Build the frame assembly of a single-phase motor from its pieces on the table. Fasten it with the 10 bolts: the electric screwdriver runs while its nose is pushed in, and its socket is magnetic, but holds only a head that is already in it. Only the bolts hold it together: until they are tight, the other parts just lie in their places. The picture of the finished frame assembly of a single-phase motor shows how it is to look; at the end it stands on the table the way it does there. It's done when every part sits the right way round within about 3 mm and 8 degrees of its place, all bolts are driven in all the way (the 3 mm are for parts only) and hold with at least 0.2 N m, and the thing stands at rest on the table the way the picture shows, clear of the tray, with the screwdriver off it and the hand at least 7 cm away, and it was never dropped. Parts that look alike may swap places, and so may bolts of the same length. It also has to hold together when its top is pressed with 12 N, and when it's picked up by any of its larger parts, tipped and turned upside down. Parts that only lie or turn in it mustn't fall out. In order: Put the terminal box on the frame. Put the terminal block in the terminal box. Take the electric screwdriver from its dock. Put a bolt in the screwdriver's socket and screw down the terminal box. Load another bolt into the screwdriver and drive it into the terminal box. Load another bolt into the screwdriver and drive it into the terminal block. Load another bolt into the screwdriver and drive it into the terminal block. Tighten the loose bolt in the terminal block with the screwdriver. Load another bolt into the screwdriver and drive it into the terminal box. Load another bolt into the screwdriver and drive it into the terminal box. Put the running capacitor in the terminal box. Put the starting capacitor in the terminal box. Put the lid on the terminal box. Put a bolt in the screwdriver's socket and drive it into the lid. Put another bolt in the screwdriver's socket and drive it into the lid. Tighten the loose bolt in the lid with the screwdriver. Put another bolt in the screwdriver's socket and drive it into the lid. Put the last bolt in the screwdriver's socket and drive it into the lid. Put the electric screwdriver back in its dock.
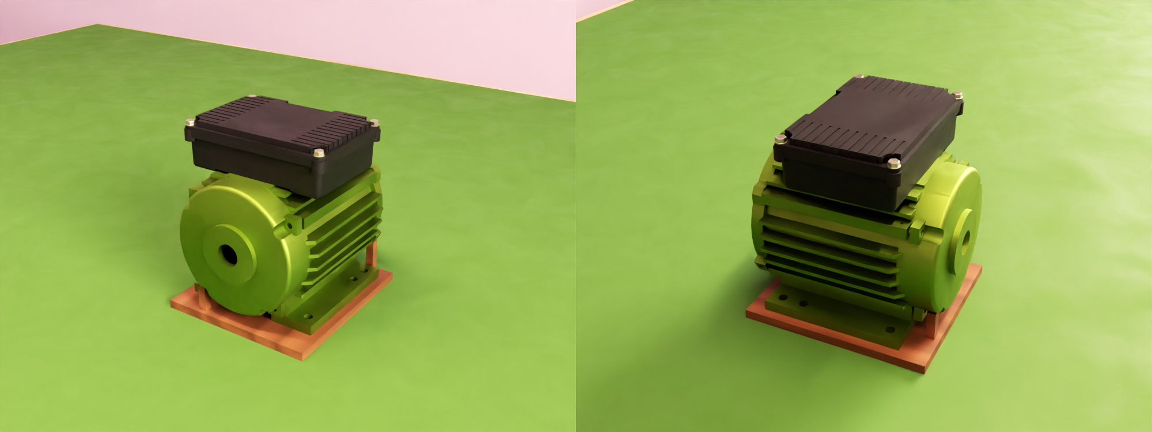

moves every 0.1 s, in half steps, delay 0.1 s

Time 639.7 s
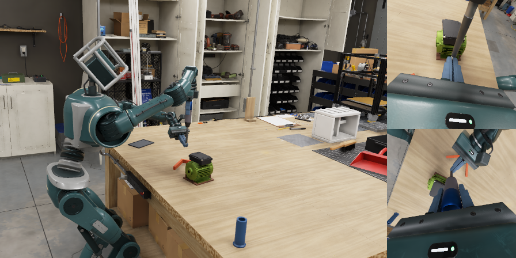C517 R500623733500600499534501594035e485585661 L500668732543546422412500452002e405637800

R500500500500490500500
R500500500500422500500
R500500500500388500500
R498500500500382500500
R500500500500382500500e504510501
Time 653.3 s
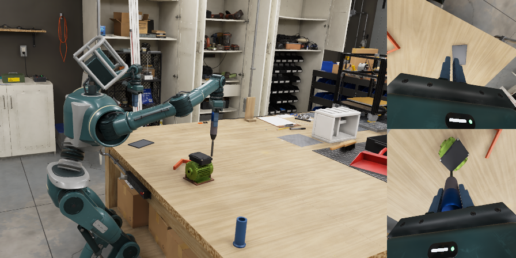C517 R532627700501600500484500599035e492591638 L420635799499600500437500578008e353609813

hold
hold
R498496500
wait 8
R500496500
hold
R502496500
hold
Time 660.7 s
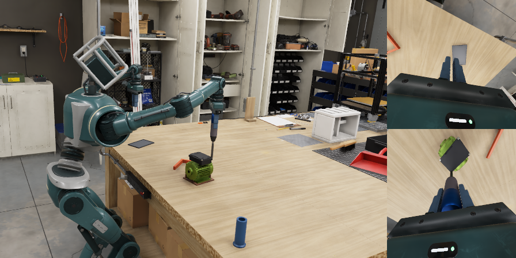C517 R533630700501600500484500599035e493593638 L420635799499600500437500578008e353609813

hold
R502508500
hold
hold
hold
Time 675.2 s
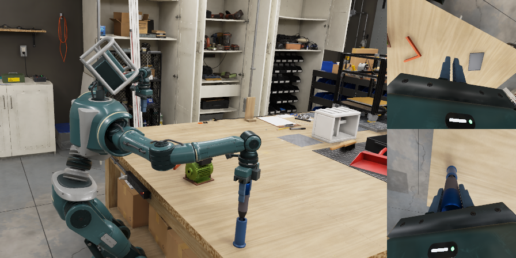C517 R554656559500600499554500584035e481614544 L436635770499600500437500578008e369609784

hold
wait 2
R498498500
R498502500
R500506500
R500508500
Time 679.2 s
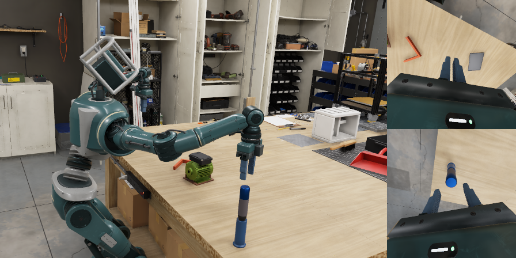C517 R554633559501600499554500584054e485607548 L436635770499600499437500578008e369609784

done
